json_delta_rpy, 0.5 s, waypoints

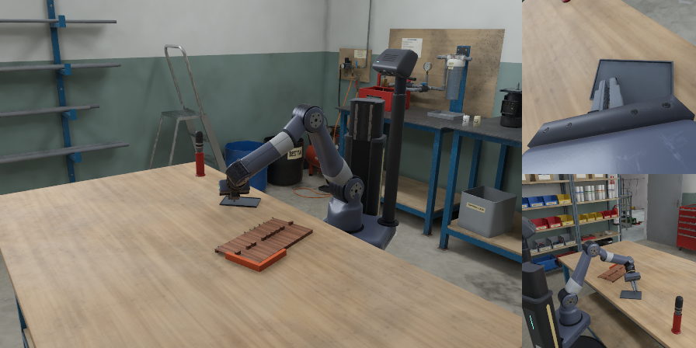R 358 -367 33, -58 -49 -65, -64 77 0, 6. Base. Camera 1806 550 660, -84 -46 -30, -48 88 0

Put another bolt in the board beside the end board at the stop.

{"arm": {"position": {"x": 74.9, "y": 39.3, "z": 46.3}, "rotation": {"roll": 17.6, "pitch": -10.3, "yaw": -2.5}, "grip": 0.05}}
